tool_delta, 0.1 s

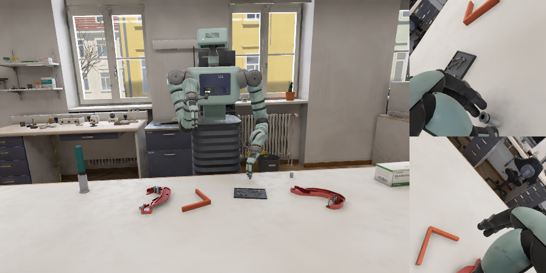R -52 195 1130, 0 100 0, 5 0 -100, 81, tips 13 -10 103, 18 89 104, 3 89 105. L 229 485 1213, 0 100 0, 44 0 90, 24, tips 13 -21 105, 18 -58 105, 3 -58 105. Base. Camera 515, -1 22 98, 100 3 0

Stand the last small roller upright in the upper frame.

R500500500500500500500 L500500500500500500493t500495500i500504500m500505500 B500500500
